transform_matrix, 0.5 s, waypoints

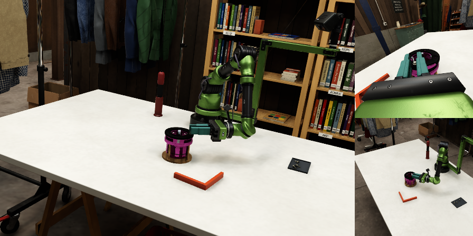R 408 98 129, 59 -81 -2, -81 -59 0, 18. Camera 1676 620 633, -86 -40 -32, -45 89 9
matrix: 0.013 -0.805 0.593 0.408 -0.017 -0.593 -0.805 0.098 1.000 0.000 -0.021 0.129; gripper: 0.018

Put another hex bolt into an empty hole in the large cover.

matrix: 0.050 -0.758 0.651 0.397 -0.056 -0.652 -0.756 0.116 0.997 0.001 -0.075 0.150
